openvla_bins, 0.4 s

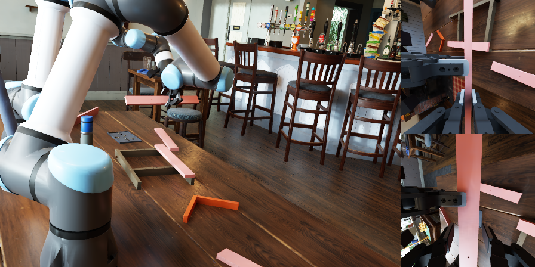R -130 -141 1460, -43 48 76, 30 87 -39, 50. L -100 -159 1516, 30 88 -38, -44 48 76, 10. Camera 1239, 10 -96 -27

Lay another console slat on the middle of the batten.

128 128 128 128 130 128 60 128 128 128 128 128 128 1
